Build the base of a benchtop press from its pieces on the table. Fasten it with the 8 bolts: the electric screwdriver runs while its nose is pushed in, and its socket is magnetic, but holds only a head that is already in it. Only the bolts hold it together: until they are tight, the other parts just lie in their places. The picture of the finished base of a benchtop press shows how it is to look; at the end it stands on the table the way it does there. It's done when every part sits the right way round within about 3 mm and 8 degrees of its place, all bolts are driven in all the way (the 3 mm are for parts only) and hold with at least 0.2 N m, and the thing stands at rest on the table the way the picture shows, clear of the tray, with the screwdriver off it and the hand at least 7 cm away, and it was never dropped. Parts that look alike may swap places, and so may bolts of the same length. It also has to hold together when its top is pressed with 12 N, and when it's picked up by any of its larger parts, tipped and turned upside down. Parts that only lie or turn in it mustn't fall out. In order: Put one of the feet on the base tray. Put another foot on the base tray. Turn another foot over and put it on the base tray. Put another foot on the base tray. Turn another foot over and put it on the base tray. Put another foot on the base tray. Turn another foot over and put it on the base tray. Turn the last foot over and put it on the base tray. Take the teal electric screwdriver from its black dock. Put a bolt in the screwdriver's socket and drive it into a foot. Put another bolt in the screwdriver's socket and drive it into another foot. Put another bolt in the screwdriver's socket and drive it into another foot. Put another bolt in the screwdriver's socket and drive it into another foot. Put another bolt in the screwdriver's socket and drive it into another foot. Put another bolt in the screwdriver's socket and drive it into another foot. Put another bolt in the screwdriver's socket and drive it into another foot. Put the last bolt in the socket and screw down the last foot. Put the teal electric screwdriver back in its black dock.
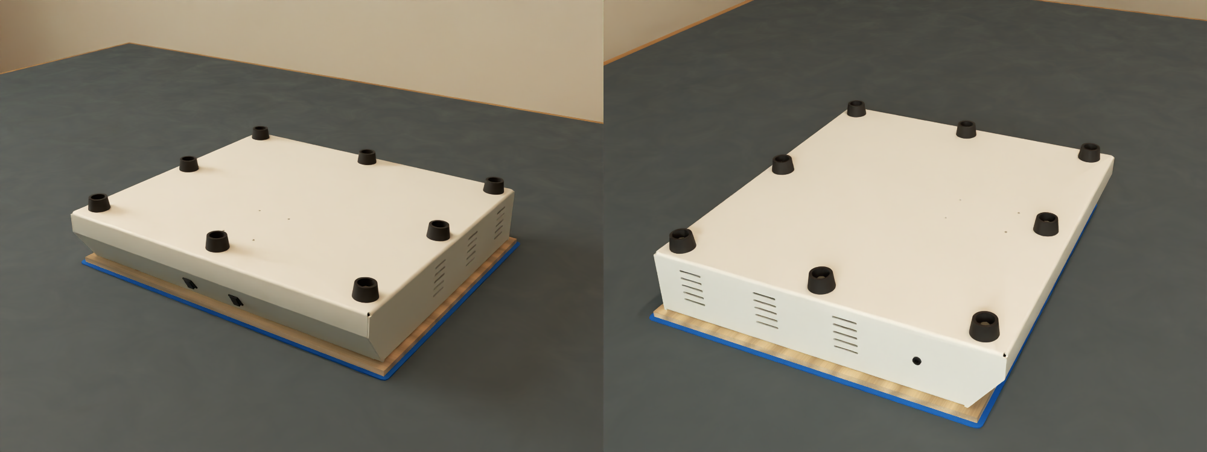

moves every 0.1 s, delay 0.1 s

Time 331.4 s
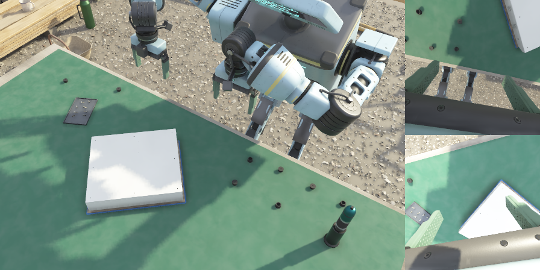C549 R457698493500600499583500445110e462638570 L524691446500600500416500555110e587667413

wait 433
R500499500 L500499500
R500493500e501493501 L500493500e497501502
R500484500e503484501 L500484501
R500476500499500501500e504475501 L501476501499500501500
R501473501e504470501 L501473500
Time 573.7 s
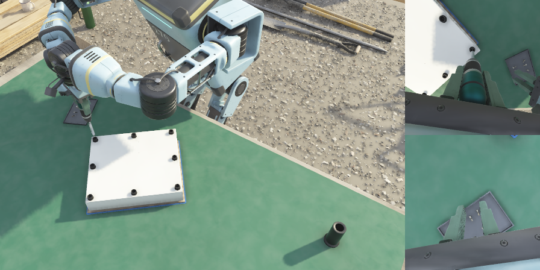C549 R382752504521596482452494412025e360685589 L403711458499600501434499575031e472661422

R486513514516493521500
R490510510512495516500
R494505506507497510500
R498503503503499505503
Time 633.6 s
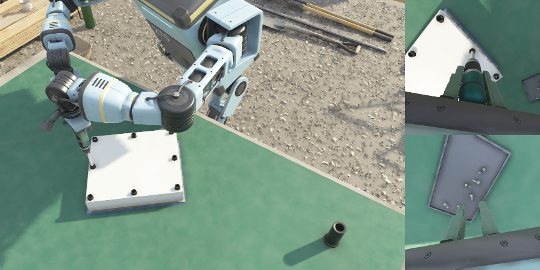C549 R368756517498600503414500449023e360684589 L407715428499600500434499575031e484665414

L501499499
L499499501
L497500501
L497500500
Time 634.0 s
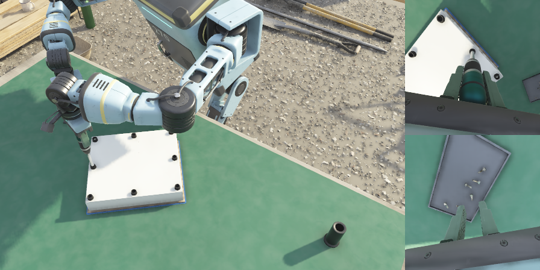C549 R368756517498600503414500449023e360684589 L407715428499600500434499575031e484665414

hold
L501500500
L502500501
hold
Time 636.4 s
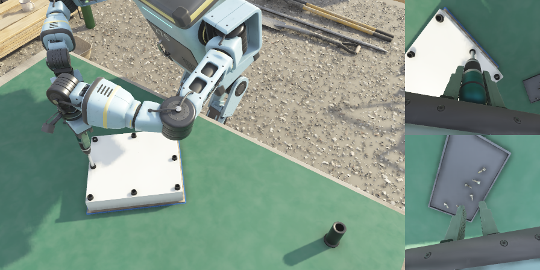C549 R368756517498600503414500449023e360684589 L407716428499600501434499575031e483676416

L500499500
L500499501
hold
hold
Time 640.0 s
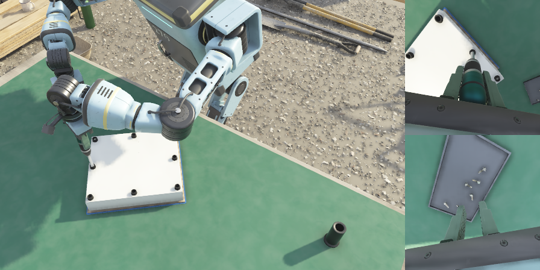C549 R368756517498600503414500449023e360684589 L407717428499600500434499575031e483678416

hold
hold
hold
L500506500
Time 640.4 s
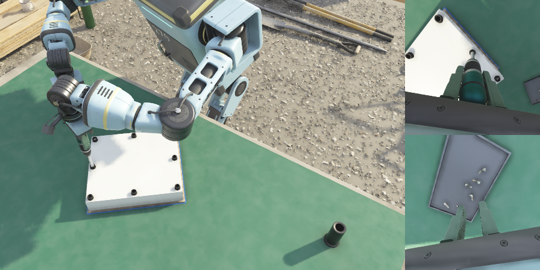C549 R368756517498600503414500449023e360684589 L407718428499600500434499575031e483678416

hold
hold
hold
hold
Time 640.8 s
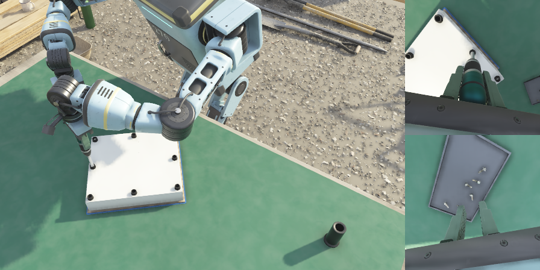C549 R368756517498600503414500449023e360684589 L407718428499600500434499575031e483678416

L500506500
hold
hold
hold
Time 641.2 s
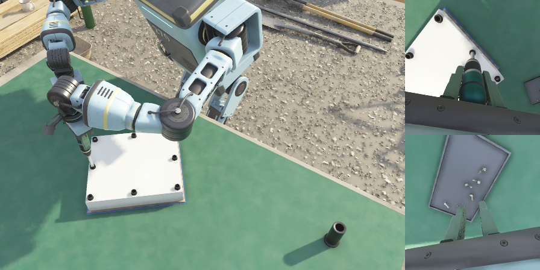C549 R368756517498600503414500449023e360684589 L407718428499600500434499575031e483678416

hold
L500506500
R500501499500500500492
R502506496500502500500
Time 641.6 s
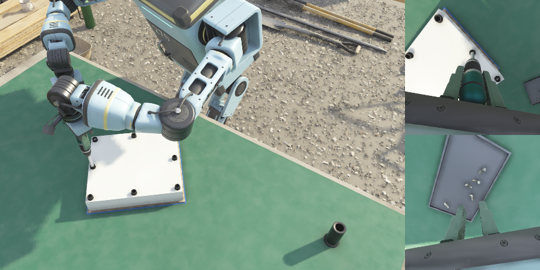C549 R368756517498600503414500449023e360684589 L407718428499600500434499575031e483678416

R503512493500505500490
R503513494500505500500
R501511496500504500500
R501509498
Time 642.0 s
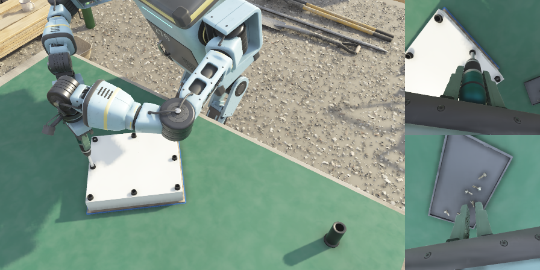C549 R370760515498600503411500454012e360687587 L407718428499600500434499575031e483678416

R500508499
hold
hold
R500500500500500500488
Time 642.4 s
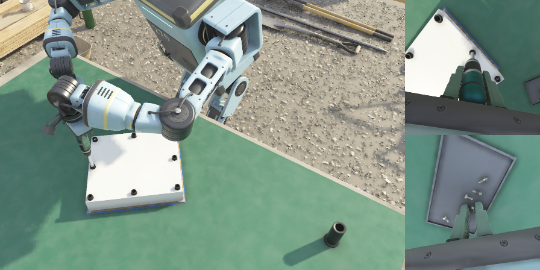C549 R370763514498600503411500455012e361688586 L407718428499600500434499575031e483678416

hold
hold
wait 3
R500501499
R501500498
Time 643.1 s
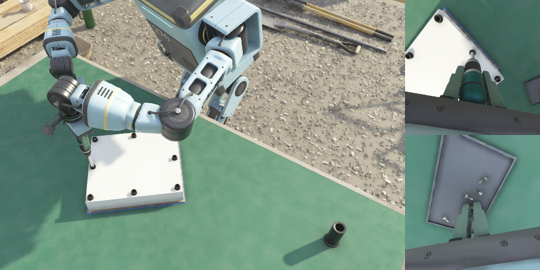C549 R370763514498600503411500455006e361688586 L407718428499600500434499575031e483678416

R502500498
R502500499
R502501499500500500514
R502501499500500500506
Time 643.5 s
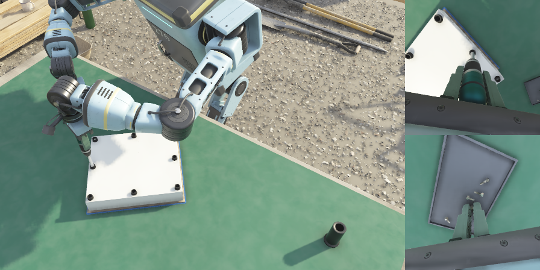C549 R371763514498600503411500455007e361688586 L407718428499600500434499575031e483678416

hold
hold
R499500501
R498500503 L500506500
R497501505
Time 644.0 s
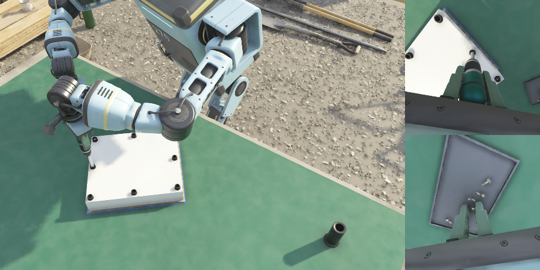C549 R371763514498600503411500455012e361688586 L407718428499600500434499575031e483678416

R496501506
R496500505
R498500503
hold
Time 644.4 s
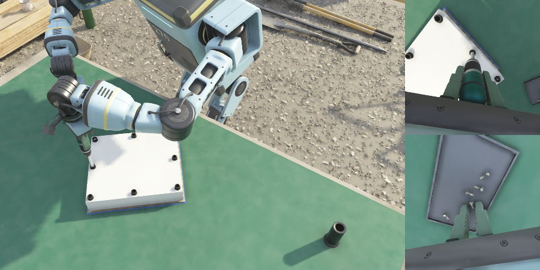C549 R370763517498600503411500455012e361688588 L407718428499600500434499575031e483678416

hold
R499500500500500500495
R499500499
hold
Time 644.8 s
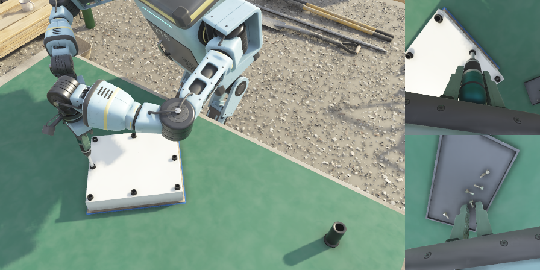C549 R370763517498600503411500455004e361688589 L407718428499600500434499575031e483678416

hold
hold
R501500498
R501501497
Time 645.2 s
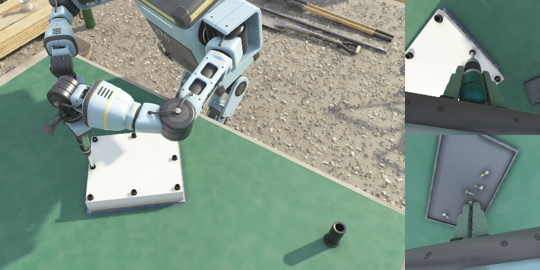C549 R370763516498600503411500455004e361688588 L407718428499600500434499575031e483678416

R501501496
R502501496
hold
hold
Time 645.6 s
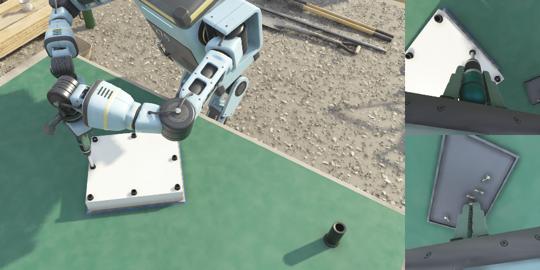C549 R370763515498600503411500455004e361688587 L407718428499600500434499575031e483678416

hold
R499500500500500500495
hold
hold
hold
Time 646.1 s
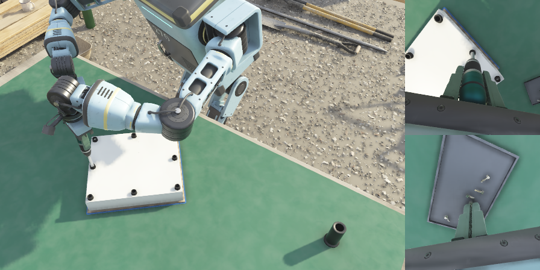C549 R370763515498600503411500455002e361688587 L407718428499600500434499575031e483678416

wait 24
R501495499 L500502500
R502487497 L500495500
R507480491497499498500e497490499 L500489500
R514476483491498494500 L500484501e500489498
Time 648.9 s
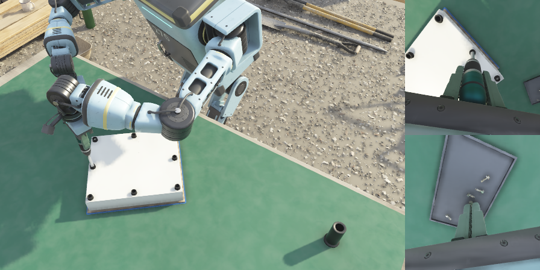C549 R371760514498600502411500455002e360686587 L407717428499600500434499575031e482677416

R519476478483497488500 L499476510500501500500e497479498
R522478475476496483500 L498474522500502500500e493477501
R524479473472495481500 L495473535500505500500e488475505
R525478472470495480500 L493475545500508500500e483476508
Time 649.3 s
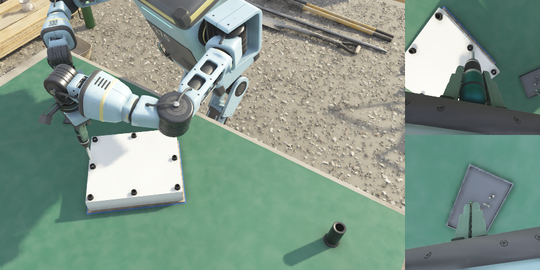C549 R378751506514597481413503451002e360685592 L407709433499600500435499576031e481671416

R526478472470495480500 L493479549500510500500e481475511
R525477471470495480500 L494480549500511500500
R524476471470495480500 L494478548500510500500e479480516
R524480474471495479500 L494482549501510499500e478477518
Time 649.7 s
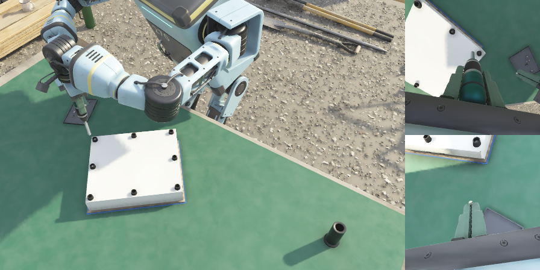C549 R390740492545569443419504442002e364693600 L404698455498600500448499585031e471659422

R521479476472496481500 L493481548500510500500
R518479479474497483500 L494482545500509500500
R514483484479498486500 L496487536501507500500e483489519
R510489489485498490500 L497491525501505500500
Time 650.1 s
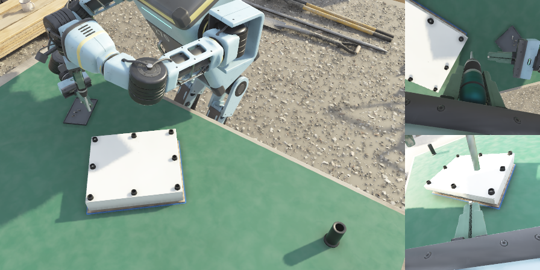C549 R399731482562529427423501436002e372708599 L401690475499600500460499592031e462652431

R506494493491499494500 L498495514500503500500
hold
R501499499 L500498501
hold
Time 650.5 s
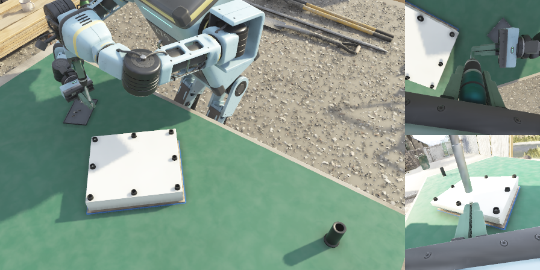C549 R401729480564516425424500435002e375712597 L400689480499600501464499593031e460650433

hold
hold
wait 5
L500503500
L501508501
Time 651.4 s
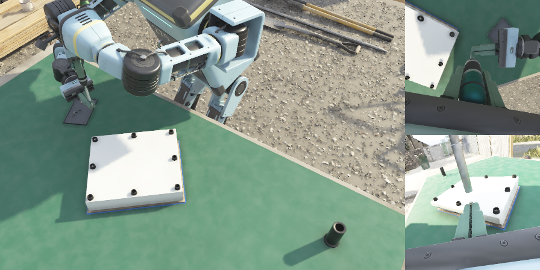C549 R401729480564516425424500435002e375712597 L400689480499600501464499593031e460651433

L502511501
L502510501
L501506500
hold
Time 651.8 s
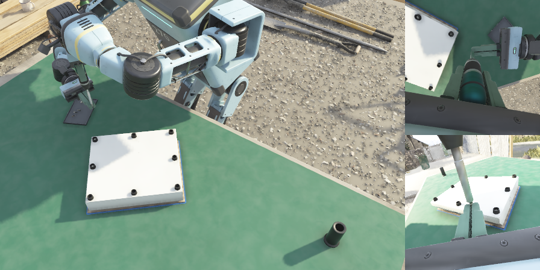C549 R401729480564516425424500435002e375712597 L401693480499600501464499593031e461653433

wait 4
L501499500
L502500500
L501500500
L499501500
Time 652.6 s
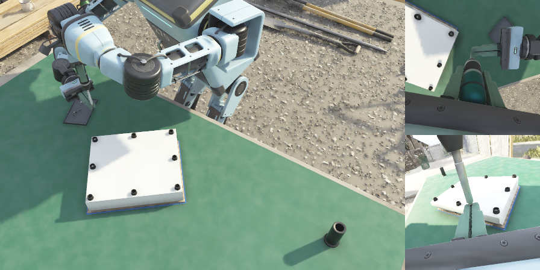C549 R401729480565516425424500435002e375712597 L402694480499600500464499593031e461653432

L498500500
L498500500
R500499500 L500500500
L501500501
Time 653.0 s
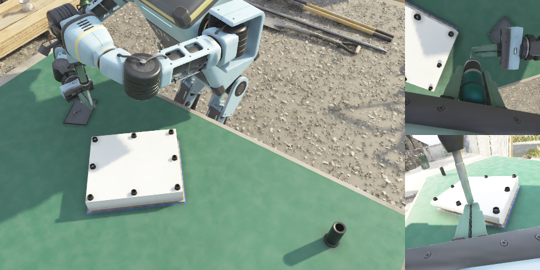C549 R401729480564516425424500435002e375712597 L401694480500600501464499593031e461653433

hold
L501500502
L500500501
L500500500
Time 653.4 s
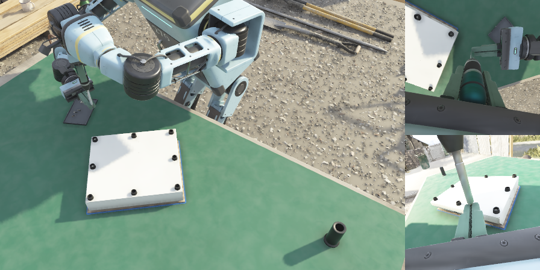C549 R401729480565516425424500435002e375712597 L401694481499600500464500593031e461653433

hold
hold
hold
hold
Le495527503
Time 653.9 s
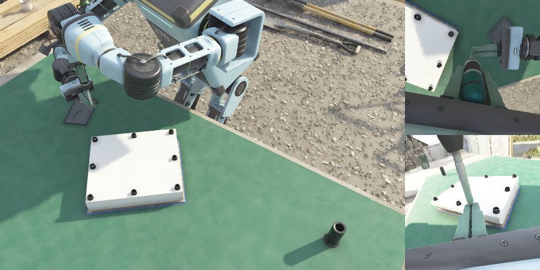C549 R401729480564516425424500435002e375712597 L401694480499600500464499593031e461653433

hold
hold
L500501500
L501505500e502499498
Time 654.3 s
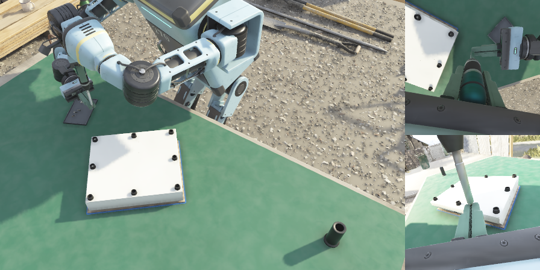C549 R401729480564516425424500435002e375712597 L401694480499600500464499593031e459660433

L500507499e503496497
L500506499
L500505500500500500500e502496498
hold
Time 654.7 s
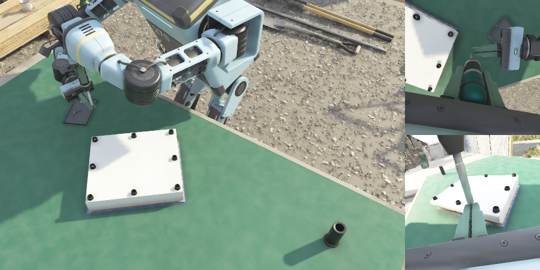C549 R401729480564517425424500435002e375712597 L401695480499600501464499593031e460658433

hold
hold
L500501500
L501498501e501494500
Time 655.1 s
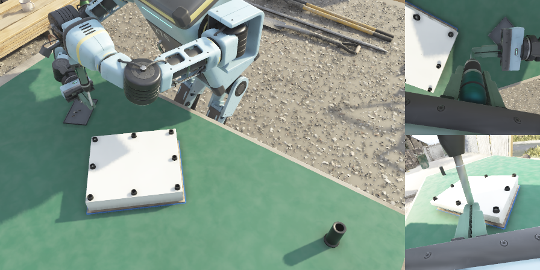C549 R401729480564517425424500435003e375712597 L401695480499600500464499593031e460657432

L501497501
hold
L500501501
hold
